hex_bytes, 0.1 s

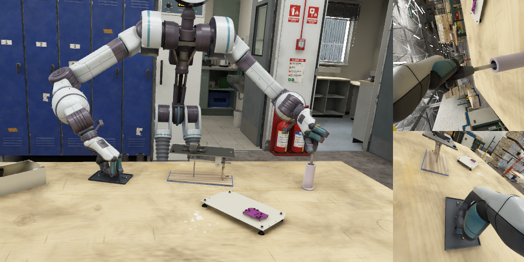R -305 531 1304, 7 99 10, 85 0 -53, 0, tips 24 49 133, 28 65 135, 9 54 83. L 539 328 1289, 81 40 -43, 42 10 90, 0, tips 84 -118 98, 31 -42 85, 8 -44 74. Base. Camera 532, 2 24 97, 100 -6 0

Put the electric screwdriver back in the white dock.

800800800800800800FFF80080080080080080080080080088680F83E800800800FFF800800800800800800800800800800800800
